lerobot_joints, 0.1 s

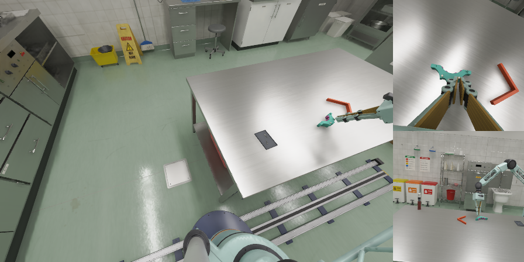R joints 17 51 82 39 49 59, 971 -120 59, 22 43 -88, 96 -24 12, 6. Torso joints 8. Base. Head 38 56. Camera 36 254 666, 44 35 -83, 62 -79 0
{"j1.pos": 16.9, "j2.pos": 51.5, "j3.pos": 82.0, "j4.pos": 39.4, "j5.pos": 48.7, "j6.pos": 58.5, "grip.pos": 3, "t1.pos": 8.4, "forward.pos": 0.0, "left.pos": 0.0, "turn_left.pos": 0.0, "pan.pos": 38.1, "tilt.pos": 55.8}

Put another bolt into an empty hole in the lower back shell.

{"j1.pos": 16.9, "j2.pos": 51.5, "j3.pos": 82.0, "j4.pos": 39.4, "j5.pos": 48.7, "j6.pos": 58.5, "grip.pos": 0, "t1.pos": 8.4, "forward.pos": -0.1, "left.pos": 0.1, "turn_left.pos": 0.0, "pan.pos": 38.1, "tilt.pos": 55.8}
